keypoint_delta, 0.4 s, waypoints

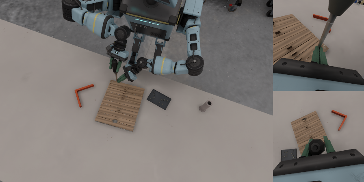R -93 812 531, -24 84 -49, -89 0 45, 35. L -76 981 545, -76 57 -31, -37 0 93, 2. Base. Camera 1811, 4 90 43, 100 -5 0

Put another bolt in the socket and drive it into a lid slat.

R500498500469501516532501485 L499501501497500512506500488 B500500500
